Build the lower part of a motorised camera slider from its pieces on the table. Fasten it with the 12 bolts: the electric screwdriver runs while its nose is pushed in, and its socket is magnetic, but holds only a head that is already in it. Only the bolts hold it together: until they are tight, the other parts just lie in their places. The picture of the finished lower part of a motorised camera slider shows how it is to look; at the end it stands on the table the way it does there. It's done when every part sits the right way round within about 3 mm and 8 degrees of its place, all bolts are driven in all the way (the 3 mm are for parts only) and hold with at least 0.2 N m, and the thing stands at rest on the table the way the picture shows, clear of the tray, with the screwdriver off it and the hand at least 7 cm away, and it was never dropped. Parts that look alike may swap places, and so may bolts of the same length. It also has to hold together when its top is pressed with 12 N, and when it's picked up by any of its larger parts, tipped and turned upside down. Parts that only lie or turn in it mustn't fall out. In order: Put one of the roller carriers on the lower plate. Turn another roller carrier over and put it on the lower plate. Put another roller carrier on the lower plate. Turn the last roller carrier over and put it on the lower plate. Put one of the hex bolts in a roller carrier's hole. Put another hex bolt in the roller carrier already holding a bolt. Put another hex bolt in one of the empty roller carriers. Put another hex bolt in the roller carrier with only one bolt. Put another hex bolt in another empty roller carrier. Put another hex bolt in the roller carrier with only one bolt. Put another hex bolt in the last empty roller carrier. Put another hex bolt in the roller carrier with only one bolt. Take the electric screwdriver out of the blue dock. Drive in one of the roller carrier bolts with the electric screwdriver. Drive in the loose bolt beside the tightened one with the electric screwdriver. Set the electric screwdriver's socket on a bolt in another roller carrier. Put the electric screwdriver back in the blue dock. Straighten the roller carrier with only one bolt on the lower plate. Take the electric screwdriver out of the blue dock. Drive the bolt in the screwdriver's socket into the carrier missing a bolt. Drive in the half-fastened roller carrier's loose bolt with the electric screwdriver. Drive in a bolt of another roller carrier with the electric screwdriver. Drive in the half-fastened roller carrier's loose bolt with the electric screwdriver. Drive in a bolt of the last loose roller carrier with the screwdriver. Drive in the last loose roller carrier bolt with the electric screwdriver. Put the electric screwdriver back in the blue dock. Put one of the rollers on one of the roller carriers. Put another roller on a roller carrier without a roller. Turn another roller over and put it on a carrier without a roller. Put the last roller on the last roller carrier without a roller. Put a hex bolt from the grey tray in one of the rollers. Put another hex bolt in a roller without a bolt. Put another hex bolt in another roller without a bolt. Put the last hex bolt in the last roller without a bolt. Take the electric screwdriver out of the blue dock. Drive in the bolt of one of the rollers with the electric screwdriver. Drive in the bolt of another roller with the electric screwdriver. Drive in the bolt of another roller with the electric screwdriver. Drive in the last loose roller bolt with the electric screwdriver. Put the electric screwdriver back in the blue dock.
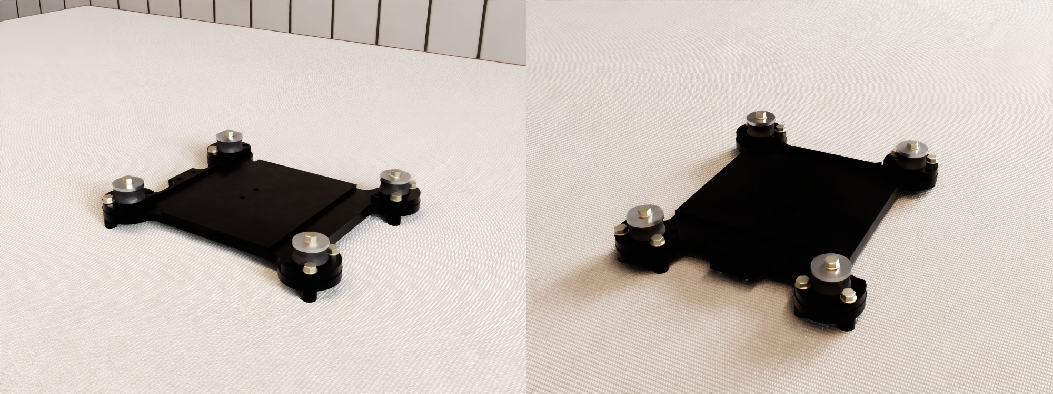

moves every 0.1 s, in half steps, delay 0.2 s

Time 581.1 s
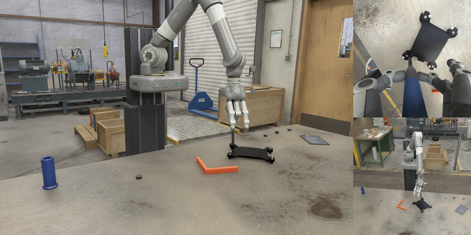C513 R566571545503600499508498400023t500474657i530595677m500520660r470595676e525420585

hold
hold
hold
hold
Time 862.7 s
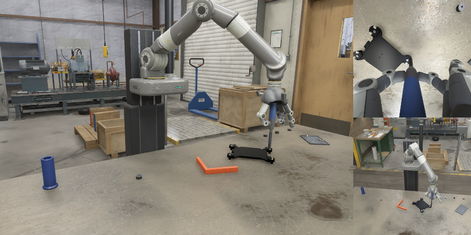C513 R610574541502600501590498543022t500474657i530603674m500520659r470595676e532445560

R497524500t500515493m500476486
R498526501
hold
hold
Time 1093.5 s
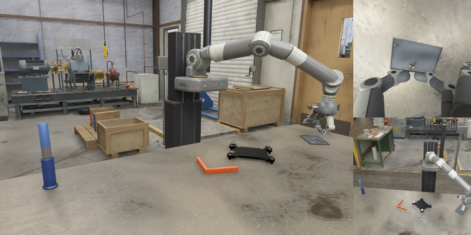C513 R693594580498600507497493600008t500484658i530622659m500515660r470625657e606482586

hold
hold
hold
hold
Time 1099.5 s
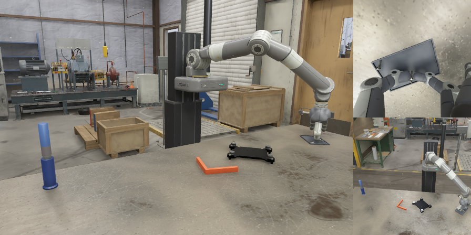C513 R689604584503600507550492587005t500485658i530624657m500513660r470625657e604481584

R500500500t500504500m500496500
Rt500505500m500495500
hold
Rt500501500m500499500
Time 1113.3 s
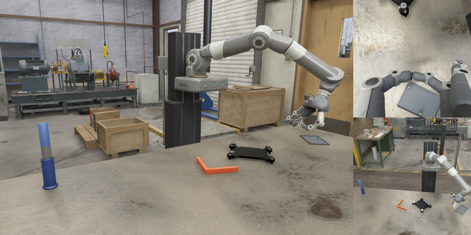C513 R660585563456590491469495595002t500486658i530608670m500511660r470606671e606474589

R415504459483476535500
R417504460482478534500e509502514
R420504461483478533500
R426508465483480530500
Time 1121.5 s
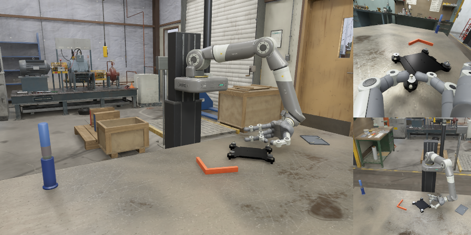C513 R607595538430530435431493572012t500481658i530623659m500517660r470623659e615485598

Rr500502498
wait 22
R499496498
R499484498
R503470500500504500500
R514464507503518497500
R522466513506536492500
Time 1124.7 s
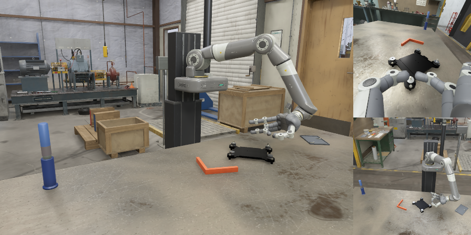C513 R611586540419536454449494586012t500481658i530622659m500517660r470623659e614482597

R530490520504552486500t500506497i500494505m500490495r500494505
R530490517501554486500i500492507m500493497r500492506
R531492515498554486500t500498501i500505495m500504503r500504497
R529492515498552486500t500497502i500506495m500507504r500508494
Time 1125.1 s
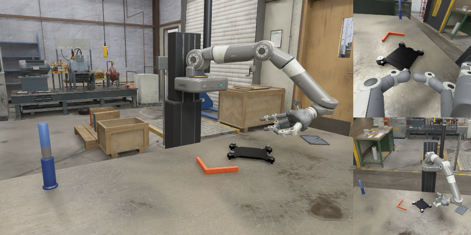C513 R619583546412547495491495599000t500486656i530618663m500509656r470615665e613494592

R527492516498552486500i500510491r500510492
R529494515496554485500
R530496517494554487500i500504496r500505495
R528496518492554488500i500504496
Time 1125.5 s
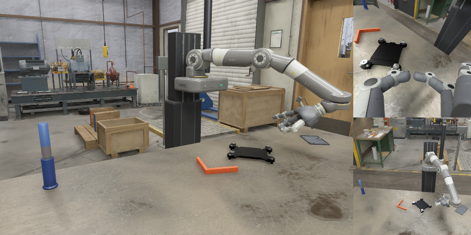C513 R626582550423557527530495595007t500484657i530621660m500514660r470621661e609502587

R530494517491554489500e464474460
R529496515491554489500
R529498515490554488500
R533500517488552489500
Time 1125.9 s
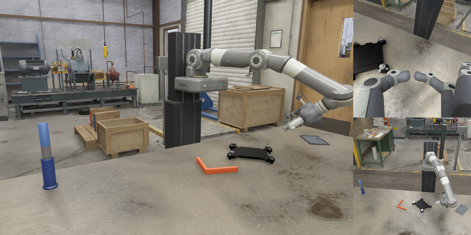C513 R634581554444566551565497576008t500483658i530621660m500515660r470624657e602498579

R535496517487554490500
R533498517485554492500
R533496517485554492500e457422489
R534496518485554494500
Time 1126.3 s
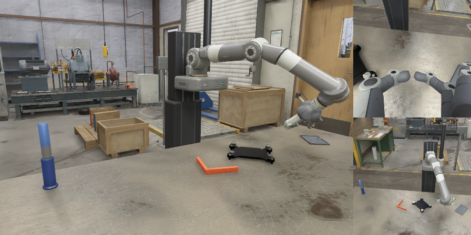C513 R641581558471574561589498545008t500483658i530621660m500515660r470625656e593483573

R532496520485554497500
R532496520485554497500
R532500520485554497500
R532500520484554500500
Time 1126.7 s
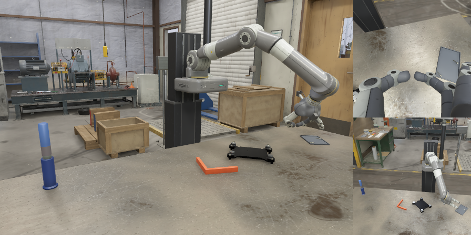C513 R650581563497581558600499506008t500483658i530621660m500515660r470625656e586468574

R532498520484554503500
R534498521485554504500
R534500521487552506500
R533502524485552507500
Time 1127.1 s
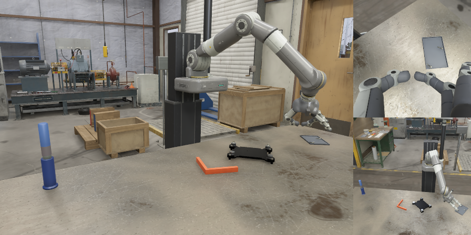C513 R657581566515587548596499471008t500483658i530621660m500515660r470625656e584457578

R533504524486552509500
R535504523488552510500
R535508523489552512500
R536508524491552511500
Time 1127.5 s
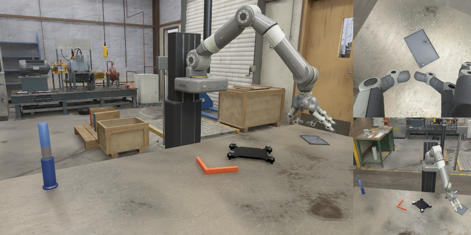C513 R666581571526592528573500432008t500483658i530621660m500515660r470625656e590447592

R536510524492552512500
R536512524493550514500
R538516523493550514500
R538518523494552515500
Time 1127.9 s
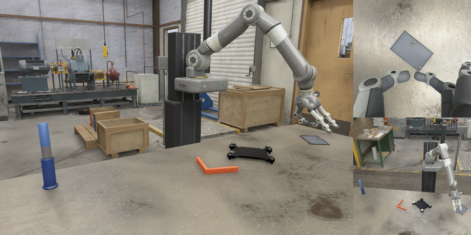C513 R673583575526596514544501410008t500483658i530621660m500515660r470625656e598445603

R538520523497552515500
R538520523499550517500
R537522522500550516500
R537524522502550514500
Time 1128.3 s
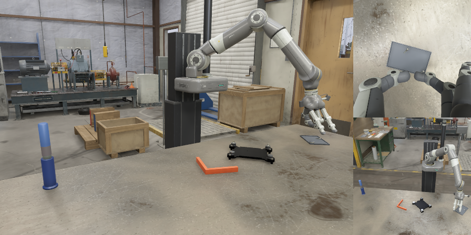C513 R681587580518598503505502400008t500483658i530621660m500515660r470625656e611450620

R535524520503550513500
R534522518503548513500
R527518514503536510500
R516512507504524505500
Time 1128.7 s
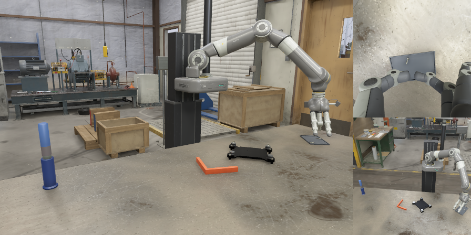C513 R689592584506600500466502406008t500483658i530621660m500515660r470625656e621463632

R507504502501512502500
hold
hold
hold
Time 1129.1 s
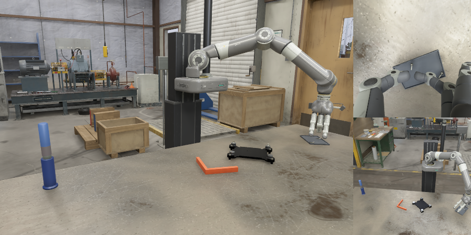C513 R693595586501600501447502415008t500483658i530621660m500515660r470625656e625472634

hold
hold
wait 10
R502508499500502500500
R503520497500504500500
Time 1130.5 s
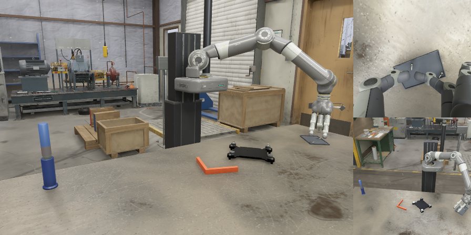C513 R693595586501600501447501415008t500483658i530621660m500515660r470625656e625472634

R505528496500506500500
R507532496502506499500
R506528498
R502522499500502500500
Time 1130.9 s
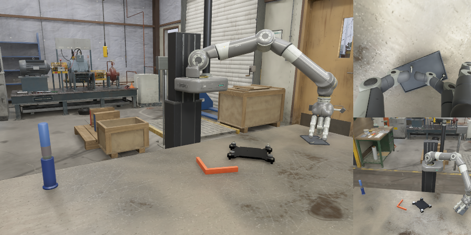C513 R694598586501600501445501416008t500483658i530621660m500515660r470625656e625475633

R500514497
R499512498
R500508500
hold
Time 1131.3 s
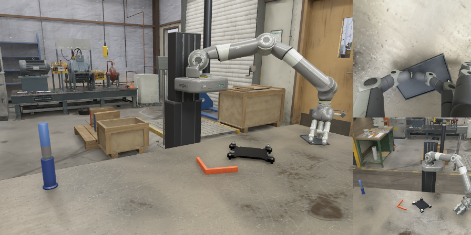C513 R694604585501600501443502418008t500483658i530621660m500515660r470625656e627480632

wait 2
Rt500500501i500503497m500499500
Rt500504501m500495500
hold
Rt500504500m500495500
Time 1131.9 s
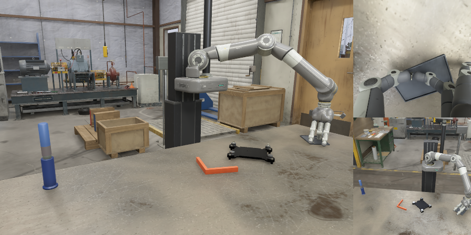C513 R694605585501600501443502418007t500484657i530621660m500514660r470625656e627480632

Rt500499500m500499500
Rt500500499i500503497m500498498r500497503
Ri500501499r500496504
Rt500501500i500500499m500497499r500495505
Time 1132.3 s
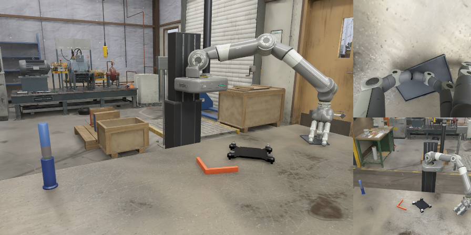C513 R694604585501600501443502418002t500486658i530620661m500511661r470625656e627480632

Ri500500499r500493506
Ri500501499r500496503
R500496500r500498501
R500490500t500502499m500498499r500497502
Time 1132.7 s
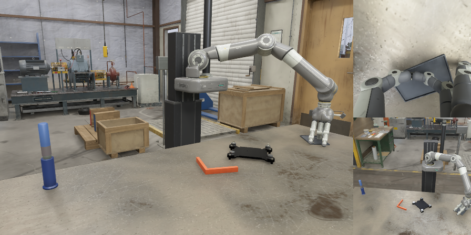C513 R694604585501600501443502418002t500485658i530616665m500511660r470620661e627480632

R500484500r500495504
R500484500
R500490500
hold
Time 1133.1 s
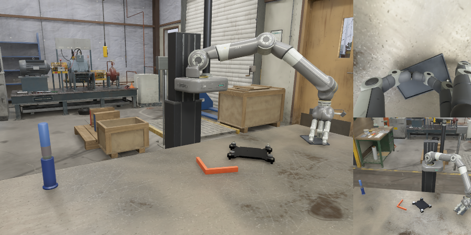C513 R694602585501600501443502418002t500485658i530615665m500510660r470616664e626478632

hold
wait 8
R497490500t500503498i500503498m500497498r500498501
R493474498499498498500i500501499r500497502
R477460488495492494500m500496498r500496503
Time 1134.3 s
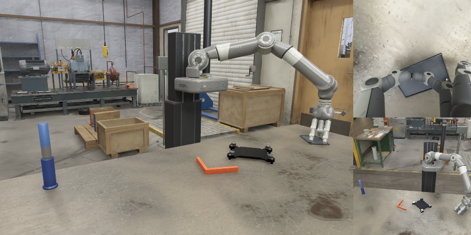C513 R694601585501600501443502418002t500485658i530615665m500510660r470615665e626478632

R450452474492486488500i500498501r500494504
R430448467490480485500i500496503r500495503e459396501
R422444464489478483500i500494504r500497502
R421446462490478482500i500494504r500498501
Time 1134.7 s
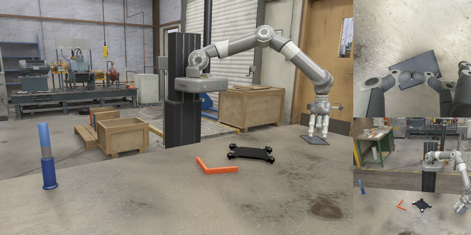C513 R687592581508600497450502413002t500486658i530615665m500511660r470609669e620460633

R417450460491478484500i500496502r500498501
R418456462491478484500i500496502e419418445
R425464464493478482500i500496502e420434439
R429474466496480483500e423450437
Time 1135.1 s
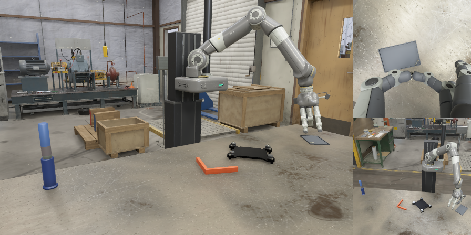C513 R671582574521597492465500406002t500486658i530609669m500511660r470606671e608443627

R435482466497482484500e425464433
R440488469498484486500e425474433
R441490471498484486500e426482434
R443492472498484486500e430488439
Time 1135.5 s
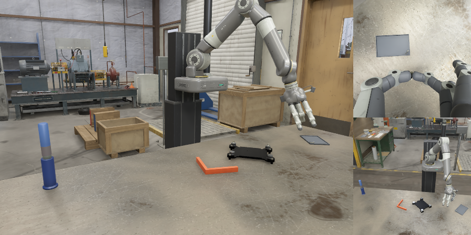C513 R654575566536593492481499402002t500486658i530605671m500511660r470605671e586429609

R446496473498482486500e435494445
R446498473500482484500e439500447
R440500469499482483500
R429500463499480480500
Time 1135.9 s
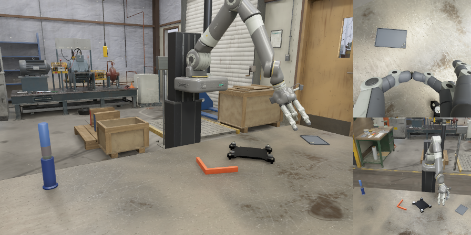C513 R642573560547588496494499400002t500486658i530605671m500510660r470605671e571428597

R418502459502476477500
R413504456502472475500
R409504454502472475500
R408504452505472475500
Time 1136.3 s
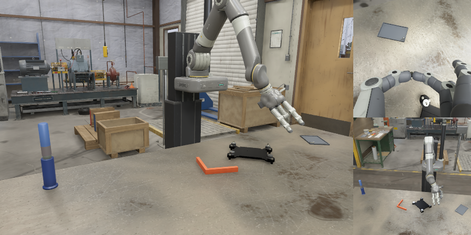C513 R628573553558581502507498400002t500486658i530605671m500510660r470605671e559429587

R409506454506472476500
R412510454508474478500
R416514456508474478500
R422520461507476481500
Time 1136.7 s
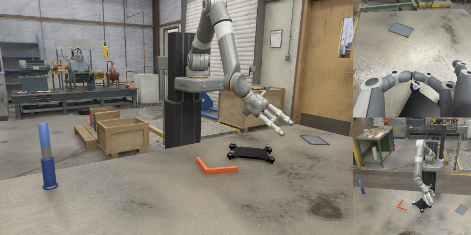C513 R606573542572567519529496405001t500486658i530605671m500510660r470605671e538442571

R429522463509478482500
R435524466508478485500
R439526468508480485500
R444526471508484488500
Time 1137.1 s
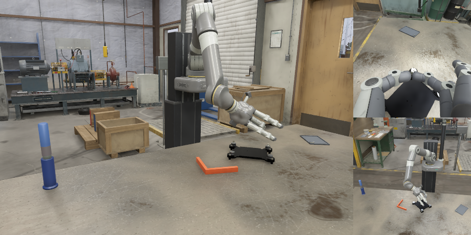C513 R592576534576556533543495410001t500486658i530605671m500510660r470605671e528454563

R448526473508484488500
R454526476508484488500
R457528476507486489500
R457528476507486489500
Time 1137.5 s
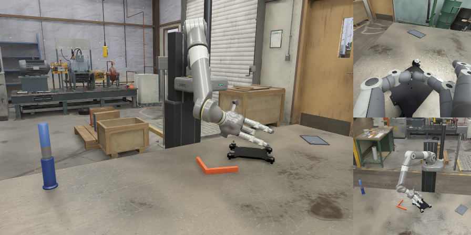C513 R579581528576546547555494417001t500486658i530605671m500510660r470605671e520471556

R454528476508486491500
R455528475508486491500
R461524478508486491500
R470520483506488492500
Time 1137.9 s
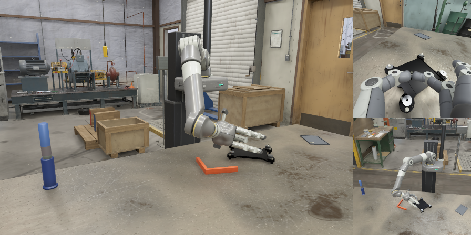C513 R567588522573536559564494424001t500486658i530605671m500510660r470605671e514497552

R481512490503492495500
R492506496
R500502500502500499500
hold
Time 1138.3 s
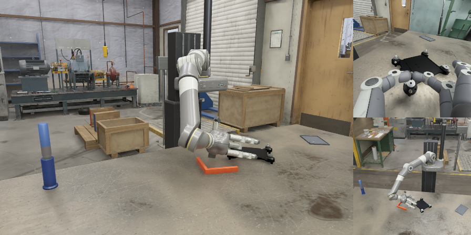C513 R561591519570530565569493428001t500486658i530605671m500510660r470605671e515510553

R500500500
hold
hold
hold
Rm500497499
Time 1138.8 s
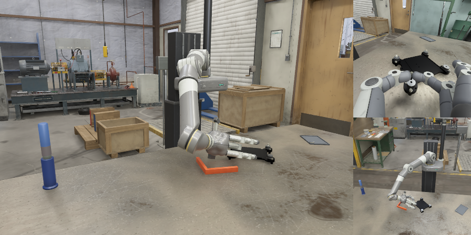C513 R561592519570529565569493428001t500486658i530605671m500510660r470605671e515511553

hold
Rt500503498
hold
hold
Rm500497498
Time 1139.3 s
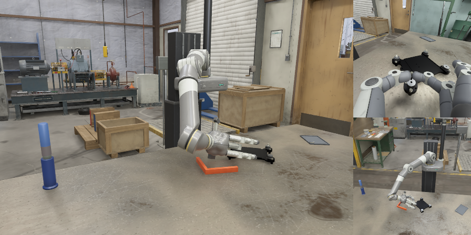C513 R561591519570529565569493428001t500486658i530605671m500510660r470605671e515511553

hold
hold
hold
hold
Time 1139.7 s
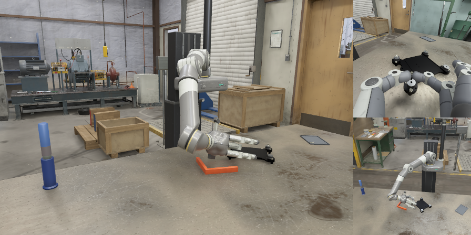C513 R561591519570529565569493428001t500486658i530605671m500510660r470605671e515511553

R500504500
R500506497
R500508497
R500506500
R500504500
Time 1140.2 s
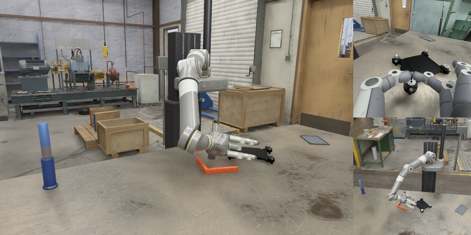C513 R561592519570529565569493428001t500486658i530605671m500510660r470605671e515513553

hold
R500500500
hold
hold
